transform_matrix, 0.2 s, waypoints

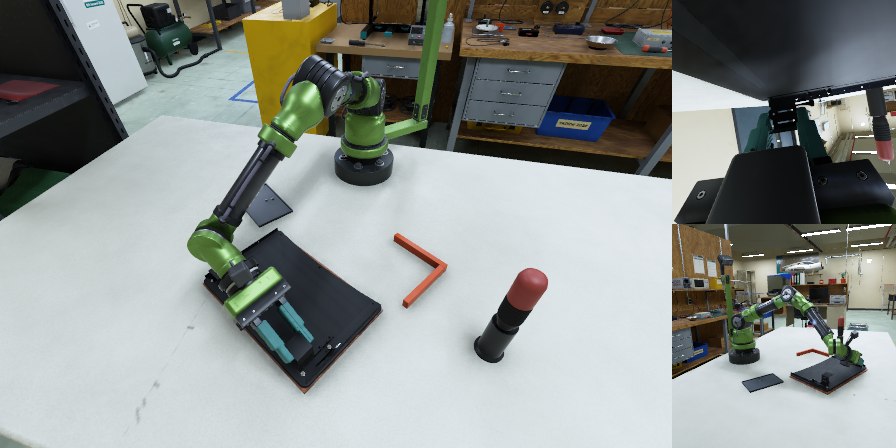R 430 -395 51, 82 28 -50, -32 95 1, 31. Camera 678 -441 542, -65 33 -69, 47 88 -2
matrix: -0.475 -0.323 0.819 0.430 -0.154 0.946 0.284 -0.395 -0.866 0.009 -0.499 0.051; gripper: 0.031

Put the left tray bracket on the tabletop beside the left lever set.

matrix: -0.482 -0.323 0.815 0.431 -0.154 0.946 0.284 -0.395 -0.863 0.011 -0.506 0.051; gripper: 0.046
